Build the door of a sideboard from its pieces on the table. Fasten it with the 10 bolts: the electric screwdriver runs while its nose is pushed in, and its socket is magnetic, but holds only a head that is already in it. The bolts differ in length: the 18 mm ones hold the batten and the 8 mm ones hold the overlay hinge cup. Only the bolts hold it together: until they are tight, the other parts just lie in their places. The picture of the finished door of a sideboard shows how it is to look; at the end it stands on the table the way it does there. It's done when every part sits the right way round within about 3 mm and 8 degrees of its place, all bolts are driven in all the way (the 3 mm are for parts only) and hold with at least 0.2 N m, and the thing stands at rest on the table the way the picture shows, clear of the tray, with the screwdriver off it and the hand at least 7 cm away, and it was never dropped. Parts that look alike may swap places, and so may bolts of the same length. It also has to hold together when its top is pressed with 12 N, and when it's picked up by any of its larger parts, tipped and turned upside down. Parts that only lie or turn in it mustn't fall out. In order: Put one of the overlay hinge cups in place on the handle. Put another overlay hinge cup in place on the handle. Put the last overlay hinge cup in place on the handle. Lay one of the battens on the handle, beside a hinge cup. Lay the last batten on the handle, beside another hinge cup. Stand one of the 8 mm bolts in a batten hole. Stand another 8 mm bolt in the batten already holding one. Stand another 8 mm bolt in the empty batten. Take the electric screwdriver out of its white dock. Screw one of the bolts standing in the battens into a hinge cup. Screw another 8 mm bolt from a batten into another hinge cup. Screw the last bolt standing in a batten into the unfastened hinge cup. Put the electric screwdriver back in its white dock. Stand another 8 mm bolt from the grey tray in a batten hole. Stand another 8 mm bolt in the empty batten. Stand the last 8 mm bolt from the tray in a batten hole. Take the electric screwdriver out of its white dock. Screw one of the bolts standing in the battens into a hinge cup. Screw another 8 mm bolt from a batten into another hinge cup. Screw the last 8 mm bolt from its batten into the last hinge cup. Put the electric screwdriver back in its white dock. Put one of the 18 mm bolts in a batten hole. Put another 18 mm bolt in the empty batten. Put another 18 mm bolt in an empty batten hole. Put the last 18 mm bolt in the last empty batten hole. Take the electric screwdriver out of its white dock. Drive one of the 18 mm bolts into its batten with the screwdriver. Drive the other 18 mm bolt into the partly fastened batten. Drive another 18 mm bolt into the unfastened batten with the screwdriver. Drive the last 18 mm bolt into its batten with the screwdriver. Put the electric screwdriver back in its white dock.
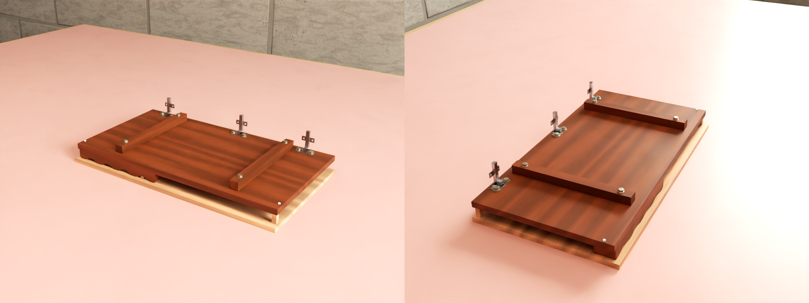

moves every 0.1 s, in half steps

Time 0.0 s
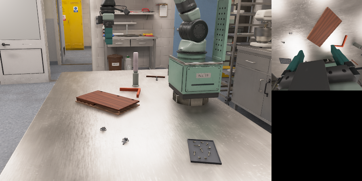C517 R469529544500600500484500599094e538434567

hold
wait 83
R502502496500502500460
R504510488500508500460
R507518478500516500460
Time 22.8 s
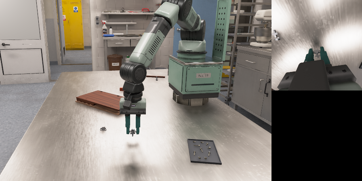C517 R500605462500600499600500501026e541488502

R533500533502462500500
R533500531500462500500
R533500531500462500500
R533502529500466498500
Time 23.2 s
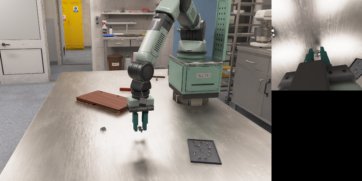C517 R506605469500600500596501529026e541481504

R531504527500468498500
R525506523500472500500
R519508519500478500500
R512514512502488500500
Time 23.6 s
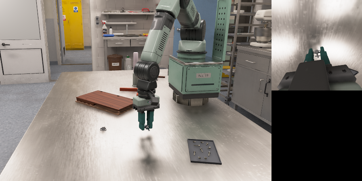C517 R512606474500600499588500547026e541478506

R504516504
R502514500500498500500
hold
hold
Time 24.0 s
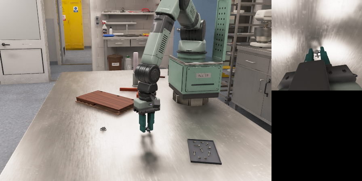C517 R512609474500600500587500550026e540480505

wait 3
R500502500
R498506500
R498506500
R500506500
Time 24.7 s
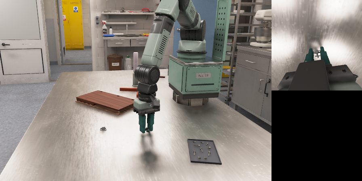C517 R512610474500600500587500549026e540481505

R500504500
R500504500
R500504500
R500504500
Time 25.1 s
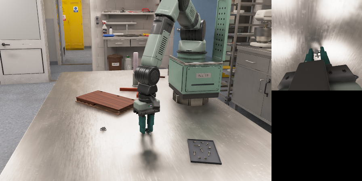C517 R512611474500600500587500549026e540481505

hold
R500502500
R500502500
R500504500
R500500500
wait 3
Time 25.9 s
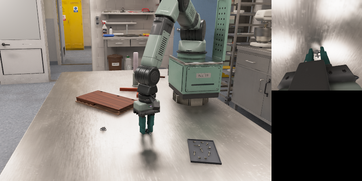C517 R512611474500600500587500549026e540482505

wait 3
R500500500500500500515
R500500500500500500510
hold
hold
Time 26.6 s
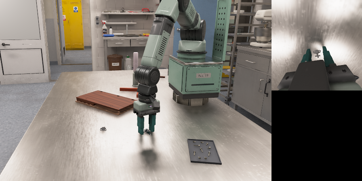C517 R512611474500600500587500549038e540482505

hold
R500494500
R500484498500500500495
R500476498
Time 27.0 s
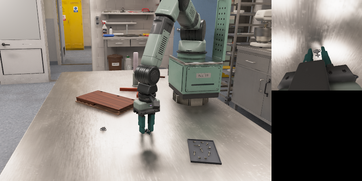C517 R512610474500600500587500549031e540481505

R500476500
R500476502
R500476502
R498466502
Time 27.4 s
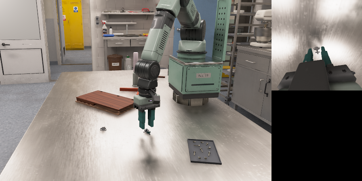C517 R512605474500600500587500549031e541477507

R496456504
R491456514
R487464524
R487476522
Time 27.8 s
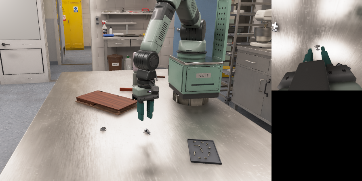C517 R511596477500600500587500549031e542470510

hold
R498498502
hold
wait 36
R500500500500500500495
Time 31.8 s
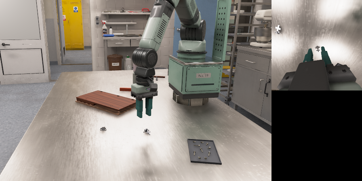C517 R510595478500600500587500549031e542469511

R500500500504500502500
R502500498510500506500
R504500496518500511500
R504500494524502513500
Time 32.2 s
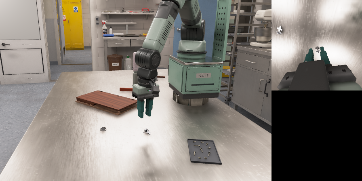C517 R510595478495600508587500549026e547470508

R502500492527502515500
R504502492531500517500
R504502492533500519500
R506502492535500521500
